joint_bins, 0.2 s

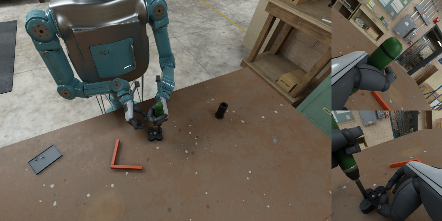R joints 13 7 -56 111 -44 -69 123, 453 28 50, 57 59 -57, 72 -69 0, 6, tips 18 32 107, 18 62 108, 6 44 74. L joints 13 13 -24 112 35 -26 73, 514 10 160, 26 -97 -5, -96 -26 9, 0, tips 35 -64 103, 20 -38 67, 5 -38 66. Torso joints 255. Base. Camera 893 -102 744, -54 28 -79, 43 90 3

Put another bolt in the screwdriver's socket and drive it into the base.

128 128 128 128 128 128 128 15 128 128 128 128 128 128 128 128 128 128 128 128 128 128 128 128 0 128 128 128 128 128 128 128 128 128 128 128 128 128
